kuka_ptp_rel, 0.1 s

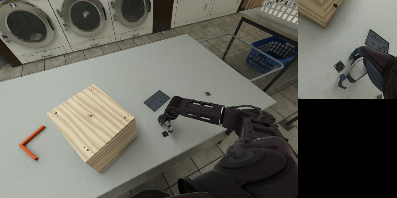R joints 24 55 -53 95 54 -60 27, 383 -260 34, -45 1 -89, 88 16 -44, 33, tips 13 7 95, 13 68 92, 6 36 63, -8 34 56, -18 33 50. Torso joints 754. Base. Head -26 51. Camera 119 -36 709, 56 -27 -78, -44 -90 0

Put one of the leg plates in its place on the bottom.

PTP_REL {A1 -0.15, A2 0.80, A3 -0.44, A4 -0.42, A5 3.02, A6 3.25, A7 -7.89}
GRIP(19.2)
SET_thumb({thumb_x 0.6, thumb_y 3.2, thumb_z -0.1})
